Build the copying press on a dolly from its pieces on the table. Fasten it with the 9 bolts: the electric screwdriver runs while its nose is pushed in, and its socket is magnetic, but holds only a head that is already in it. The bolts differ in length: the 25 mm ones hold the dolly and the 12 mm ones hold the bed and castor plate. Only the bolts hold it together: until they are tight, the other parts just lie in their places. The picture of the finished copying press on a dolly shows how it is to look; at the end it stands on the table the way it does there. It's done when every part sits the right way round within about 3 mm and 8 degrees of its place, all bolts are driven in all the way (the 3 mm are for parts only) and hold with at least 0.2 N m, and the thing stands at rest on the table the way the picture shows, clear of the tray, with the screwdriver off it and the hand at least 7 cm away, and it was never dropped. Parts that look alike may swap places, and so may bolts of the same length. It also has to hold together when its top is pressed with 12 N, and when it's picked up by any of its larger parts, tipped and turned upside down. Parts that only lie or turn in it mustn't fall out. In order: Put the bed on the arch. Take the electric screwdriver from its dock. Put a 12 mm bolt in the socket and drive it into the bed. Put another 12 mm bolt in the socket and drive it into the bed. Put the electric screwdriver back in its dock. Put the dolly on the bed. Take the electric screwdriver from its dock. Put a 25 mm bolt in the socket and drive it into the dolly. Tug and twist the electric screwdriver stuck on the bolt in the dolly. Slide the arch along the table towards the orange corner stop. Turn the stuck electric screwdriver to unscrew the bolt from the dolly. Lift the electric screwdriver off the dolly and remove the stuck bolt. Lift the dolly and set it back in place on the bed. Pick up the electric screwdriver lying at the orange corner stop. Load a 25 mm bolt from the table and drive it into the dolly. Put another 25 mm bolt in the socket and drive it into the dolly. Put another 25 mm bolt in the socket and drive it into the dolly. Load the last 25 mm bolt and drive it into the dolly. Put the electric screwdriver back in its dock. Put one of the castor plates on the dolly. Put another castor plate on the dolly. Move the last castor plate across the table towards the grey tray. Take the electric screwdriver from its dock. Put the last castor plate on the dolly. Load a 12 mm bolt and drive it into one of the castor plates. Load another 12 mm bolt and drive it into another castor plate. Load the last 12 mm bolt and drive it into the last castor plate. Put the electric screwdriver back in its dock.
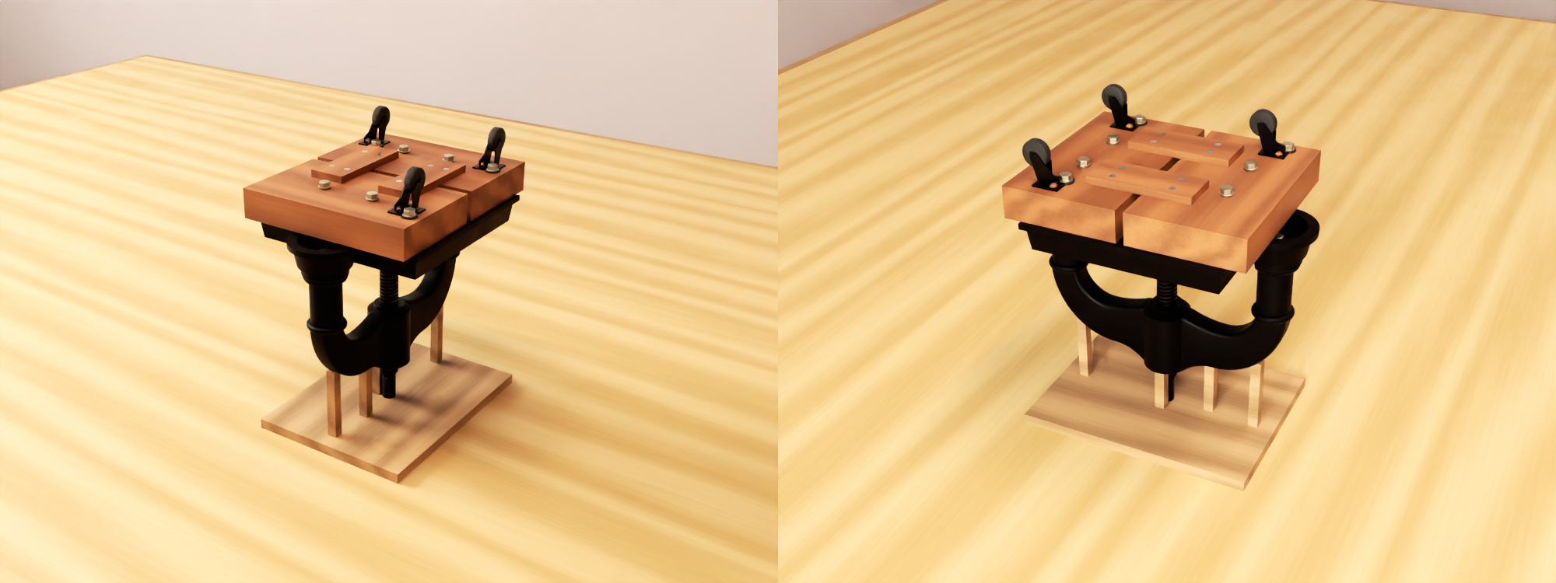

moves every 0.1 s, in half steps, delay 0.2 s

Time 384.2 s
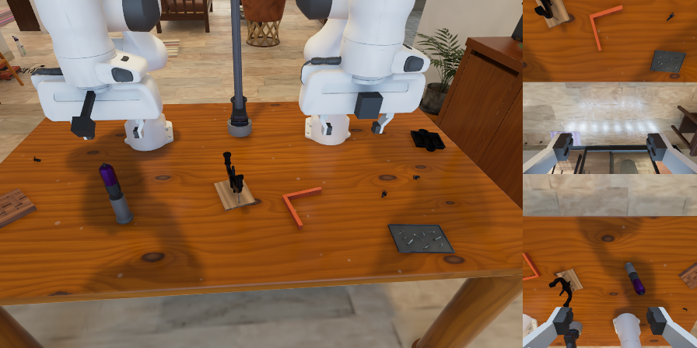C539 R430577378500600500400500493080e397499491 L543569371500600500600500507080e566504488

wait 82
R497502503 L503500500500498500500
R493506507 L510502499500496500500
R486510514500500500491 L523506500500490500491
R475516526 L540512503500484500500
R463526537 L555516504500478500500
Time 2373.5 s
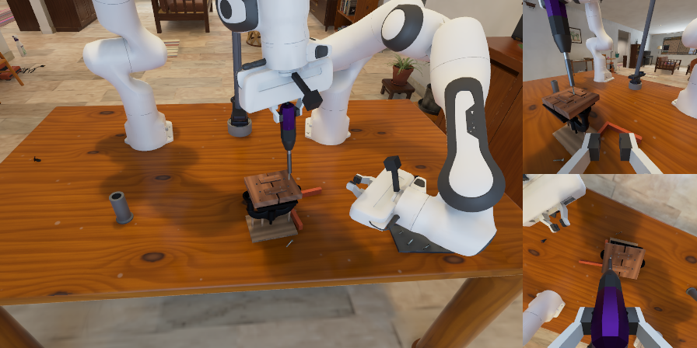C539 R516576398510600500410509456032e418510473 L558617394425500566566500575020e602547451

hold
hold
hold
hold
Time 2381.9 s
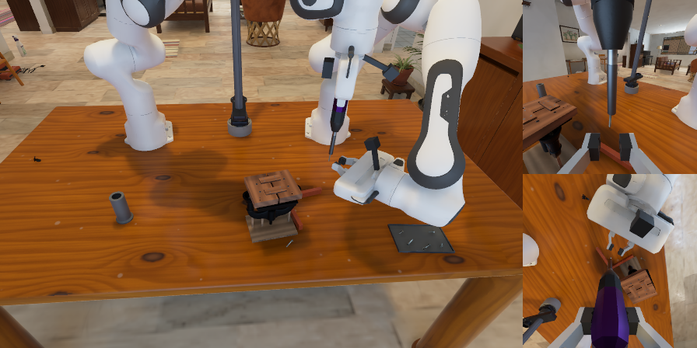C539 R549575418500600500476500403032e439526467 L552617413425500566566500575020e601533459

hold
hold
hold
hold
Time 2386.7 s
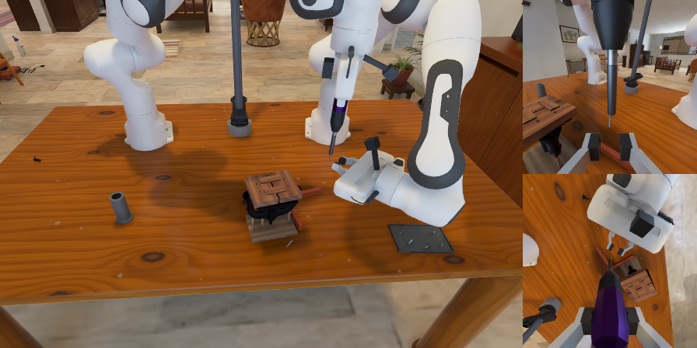C539 R549575418500600500476500403032e439526467 L552617413425500566566500575020e601533459

L494500503
L490498507
L487498513
L486498514
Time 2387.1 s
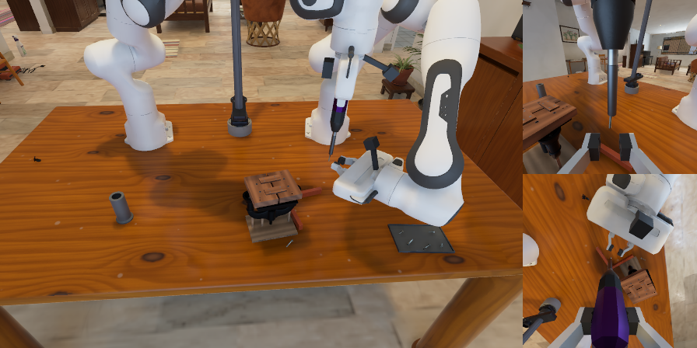C539 R549575418500600500476500403032e439526467 L552617414425500566566500575020e601533459

L483500514
L485500513
L487500513
L490500510
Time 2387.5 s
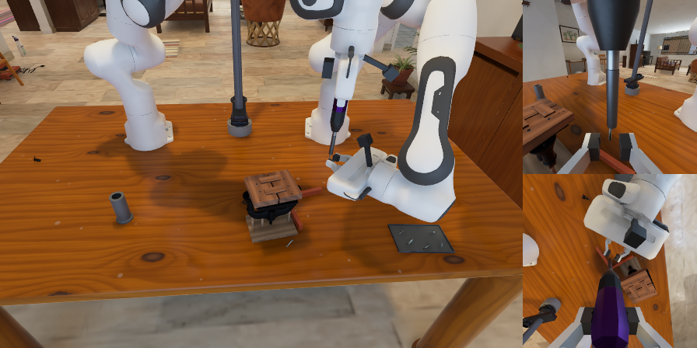C539 R549575418500600500476500403032e439526467 L548617417425500566566500575020e599530460

L492500506
hold
hold
L500500500500500500491
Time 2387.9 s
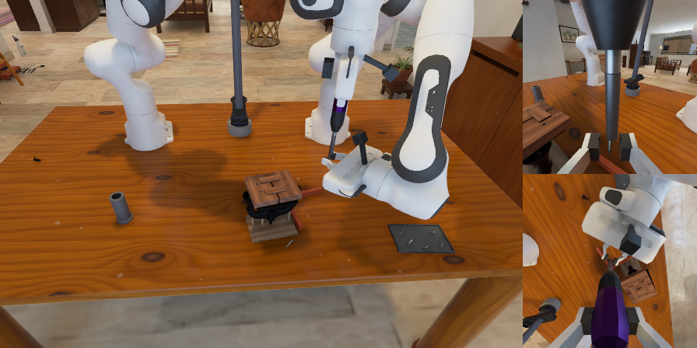C539 R549575418500600500476500403032e439526467 L546617419425500566566500575020e598529461

hold
L500500500500500500493
L500500500500500500495
hold
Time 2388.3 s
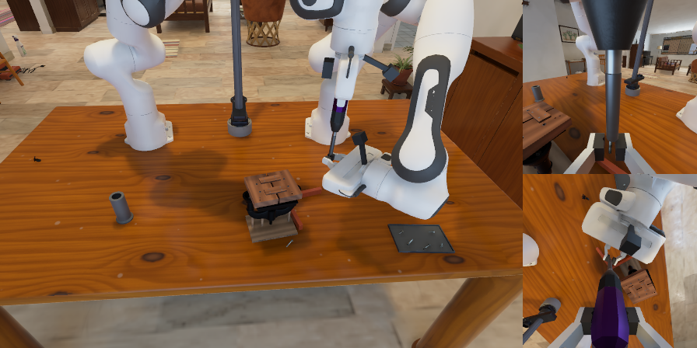C539 R549575418500600500476500403032e439526467 L546617419425500566566500575007e598529461

L501498499500500500497
hold
hold
hold
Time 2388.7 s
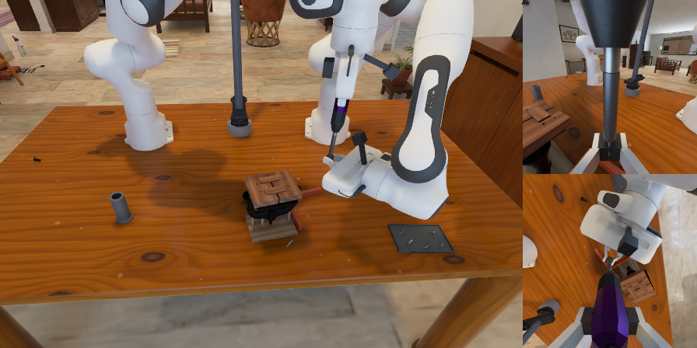C539 R549575418500600500476500403032e439526467 L546617419425500566566500575003e598529461

hold
hold
hold
R500504503
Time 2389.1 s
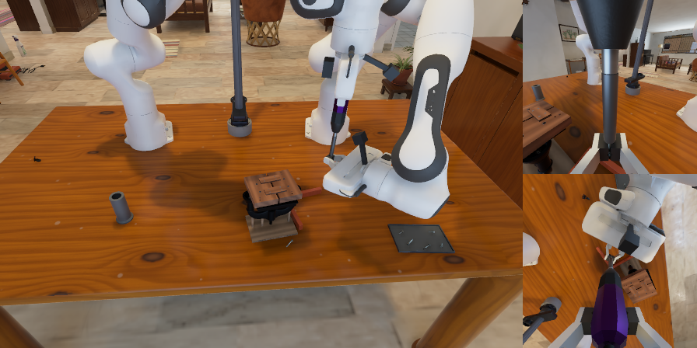C539 R549575417500600500475500403032e439526467 L546617419424501565565500576002e598529461

R500500503
R501502501
hold
R501500501 L500498500501500499500
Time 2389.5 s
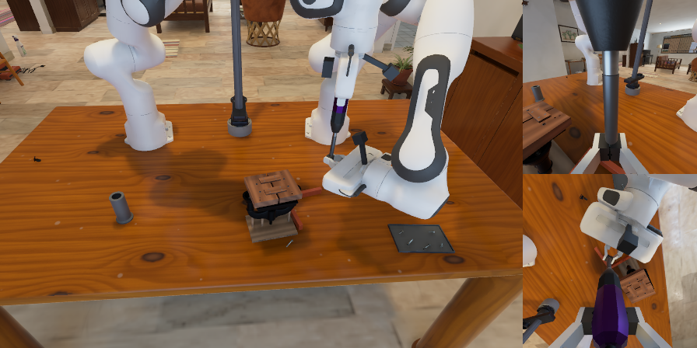C539 R549575417500600500476500403032e439526467 L546617419425500566566501575001e598529461

R500496500499500499500 L503498500501500501500
L499500501500500500500
hold
R499502496500500500491
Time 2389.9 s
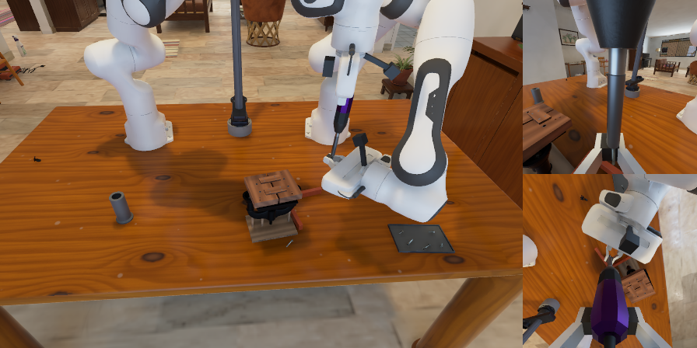C539 R549575417500600499476499403032e439526467 L546618419425498566566500575000e599530460

hold
R497512497
R500510500 L500494500
R500512500501500501491
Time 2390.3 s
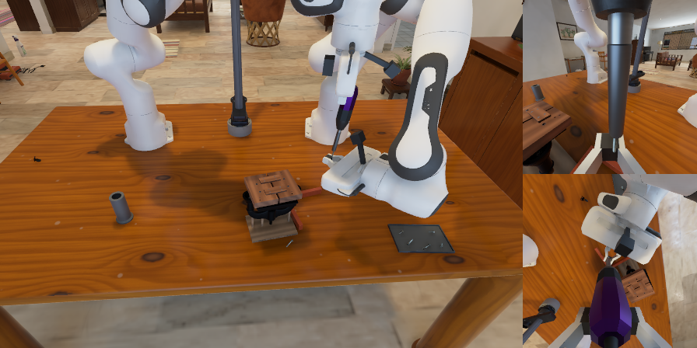C539 R549573417501600499476499403024e439526467 L546618419425503566566503575000e598528461

R500500500
R500500500500500500494
R500500500
R500500500500500500497
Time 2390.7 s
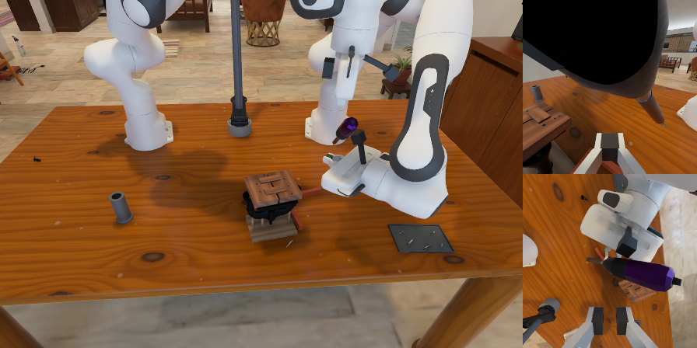C539 R549575417500600499476500403004e439527467 L546617419425501566566501575000e598529461

hold
hold
hold
hold
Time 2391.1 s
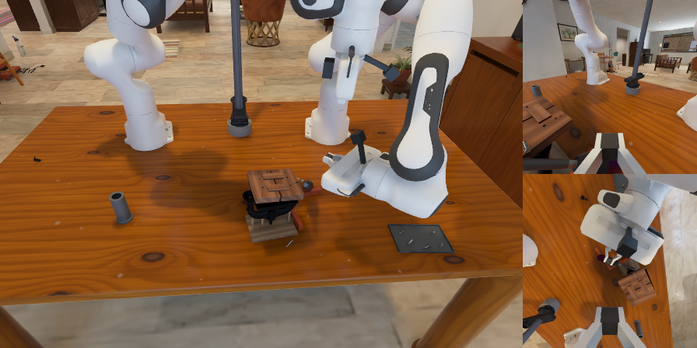C539 R549575417500600499476500403000e439527467 L546617419425502566566501575000e598528461

hold
hold
hold
hold
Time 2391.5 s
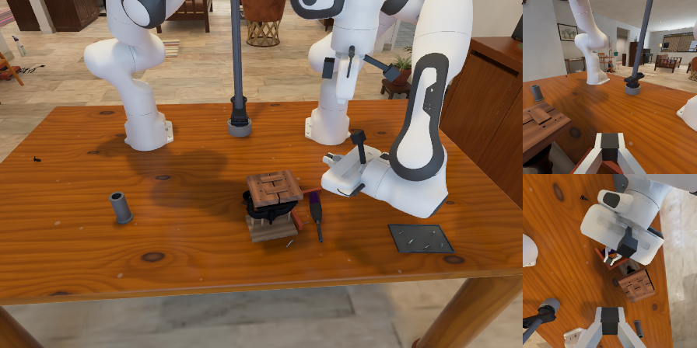C539 R549575417500600499476500403000e439527467 L546617419425502566566501575000e598528461

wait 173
R497500500
R491502497500502500500
R482506496500504500500
R465512493500508500500
